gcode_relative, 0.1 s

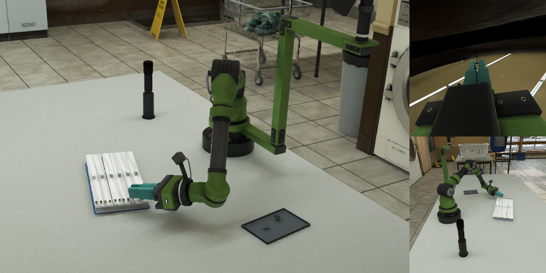R 430 234 817, 65 -74 -18, 75 66 -2, 6. Camera 950 1445 1538, -47 -79 -40, -87 50 3

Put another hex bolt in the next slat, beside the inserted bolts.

G91 G1 X-0.4 Y-0.7 Z-0.3 A0.0 B0.0 C0.0 S0.2
